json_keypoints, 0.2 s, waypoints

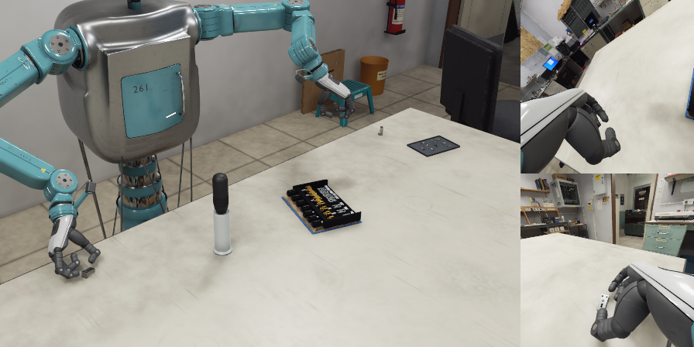R 480 -416 11, 64 27 -72, 38 -92 0, 23, tips 16 21 107, 16 73 108, 6 44 74. L 502 397 161, 0 0 -100, -76 -64 0, 7, tips 18 -32 106, 18 -63 108, 7 -44 74. Base. Camera 1502 -806 823, -65 59 -48, 67 74 0
{"right": {"points": [403.2, -448.3, 97.9, 471.8, -396.5, 11.5, 488.2, -436.0, 11.4], "thumb": [16.3, 20.6, 106.7], "index": [16.4, 73.2, 107.8], "middle": [6.3, 43.5, 74.2]}, "left": {"points": [502.3, 397.4, 281.3, 492.0, 388.5, 161.3, 512.3, 405.6, 161.3], "thumb": [18.1, -31.7, 105.8], "index": [17.9, -62.8, 108.0], "middle": [6.6, -43.7, 74.1]}, "base": [0.0, 0.0, 0.000]}

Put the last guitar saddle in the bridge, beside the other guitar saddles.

{"right": {"points": [404.5, -446.5, 86.7, 474.7, -393.9, 2.0, 491.1, -433.6, 1.9], "thumb": [16.2, 20.6, 106.6], "index": [16.7, 72.8, 107.5], "middle": [6.3, 43.5, 74.3]}, "left": {"points": [502.2, 397.5, 281.5, 491.9, 388.5, 161.6, 512.2, 405.7, 161.5], "thumb": [18.2, -31.4, 105.6], "index": [18.0, -62.8, 108.0], "middle": [6.6, -43.8, 73.6]}}
